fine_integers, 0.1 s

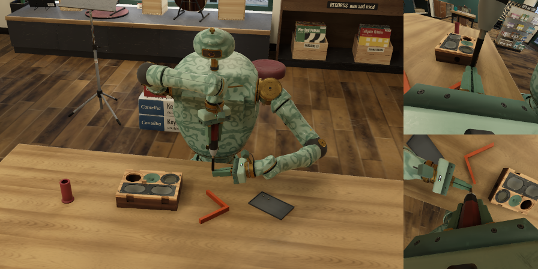R 510 51 249, 1 0 -100, 61 -79 0, 31. L 511 62 96, 0 -97 -24, -100 0 0, 2. Base. Camera 1923 235 1089, -85 -14 -50, -16 99 1
51020,5116,24920,-29721,-10168,-201,3142,51134,6247,9598,13895,-13836,10855,196,0,0,0

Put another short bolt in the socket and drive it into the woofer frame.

51012,5187,25129,-29622,-10123,-269,2142,51106,6185,9654,13875,-13819,10869,295,-2,-6,-3
